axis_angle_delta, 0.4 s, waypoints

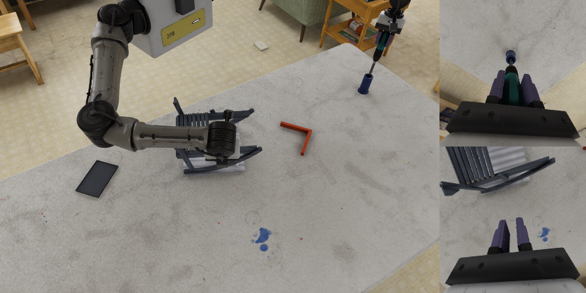R 537 -258 259, -28 28 -92, 71 70 0, 16. L 592 596 268, 4 -17 -98, -97 -25 0, 30. Base. Camera 987 -697 1064, -46 44 -77, 71 71 -2

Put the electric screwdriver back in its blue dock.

right position: 0.0 0.0 0.0
left position: 0.0 0.1 -4.6; rotation: 0.83 0.45 -0.32 0.1; gripper: 0.0
base: 0.0 0.0 0.0
